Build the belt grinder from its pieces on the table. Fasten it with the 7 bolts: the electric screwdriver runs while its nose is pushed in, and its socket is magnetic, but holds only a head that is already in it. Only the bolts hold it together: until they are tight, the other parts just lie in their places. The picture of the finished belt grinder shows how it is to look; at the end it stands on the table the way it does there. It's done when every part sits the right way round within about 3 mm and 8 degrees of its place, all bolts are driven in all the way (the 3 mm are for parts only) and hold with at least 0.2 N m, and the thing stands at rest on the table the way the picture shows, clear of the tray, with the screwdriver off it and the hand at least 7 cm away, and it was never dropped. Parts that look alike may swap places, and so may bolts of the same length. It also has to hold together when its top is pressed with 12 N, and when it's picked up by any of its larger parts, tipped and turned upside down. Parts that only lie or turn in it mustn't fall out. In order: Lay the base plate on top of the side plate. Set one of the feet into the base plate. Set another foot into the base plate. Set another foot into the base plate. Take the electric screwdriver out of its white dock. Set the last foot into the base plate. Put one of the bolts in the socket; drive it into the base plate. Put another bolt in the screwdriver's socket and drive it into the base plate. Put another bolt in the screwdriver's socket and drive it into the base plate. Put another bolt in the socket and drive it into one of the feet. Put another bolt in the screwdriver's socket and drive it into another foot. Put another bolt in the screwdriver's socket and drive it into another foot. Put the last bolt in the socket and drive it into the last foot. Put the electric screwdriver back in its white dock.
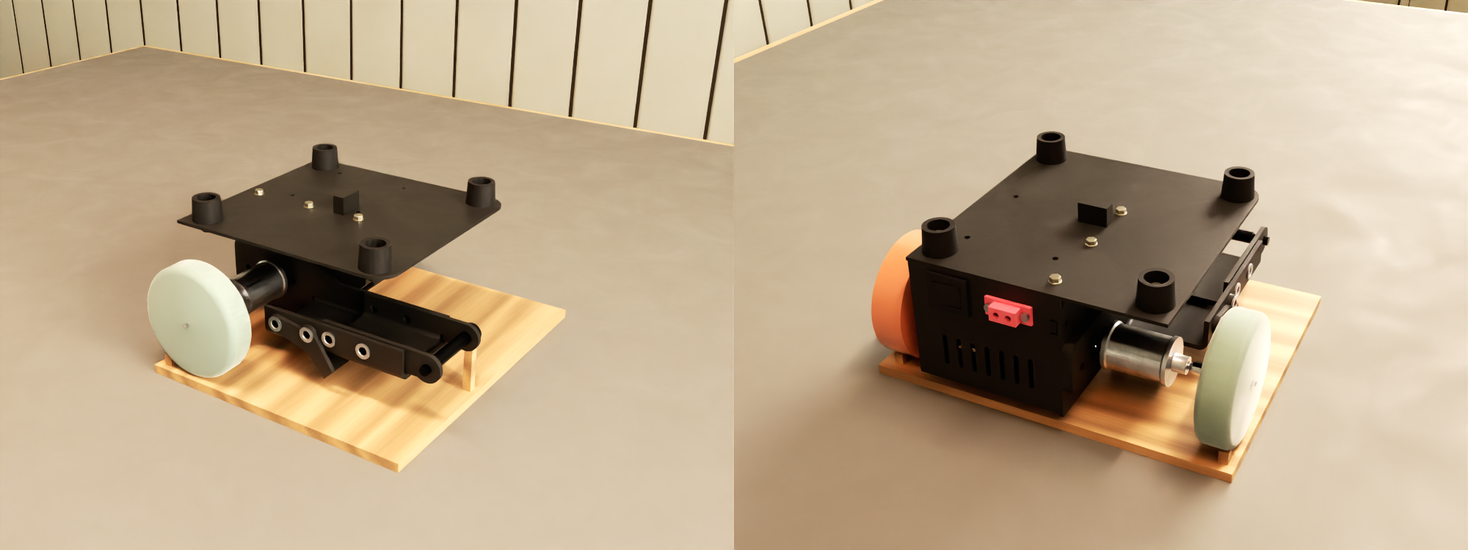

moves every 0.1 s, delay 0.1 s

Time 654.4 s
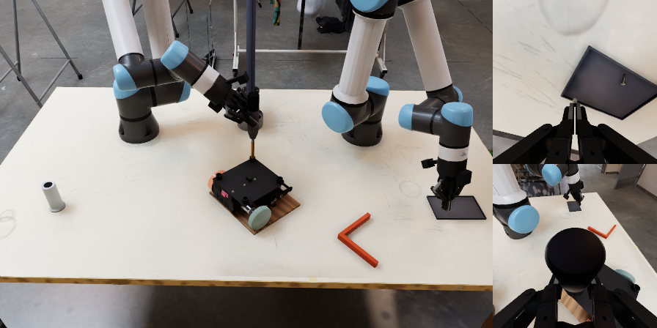C541 R506671500576563485480500402033 L646723464509596473588505547002

R526488490 L467487504507490520500
R533490487 L464488504509489522500
R537490485 L463488504510489523500
R538490484 L463488504511489523500
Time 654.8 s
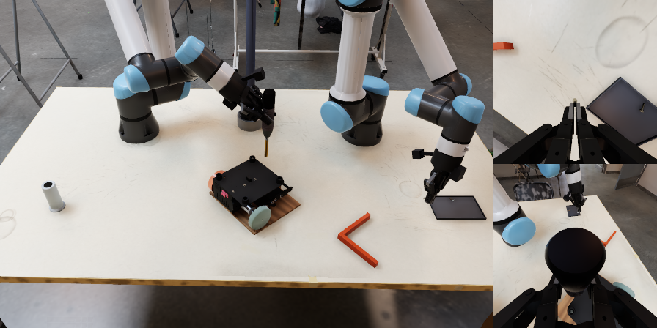C541 R518666495576564485481500402033 L632717465484597483576523561002

R538490484 L463488504512489522500
R538490484 L463488505513490522500
R538490484 L463488505514490522500
R538490483 L463488505515490521500
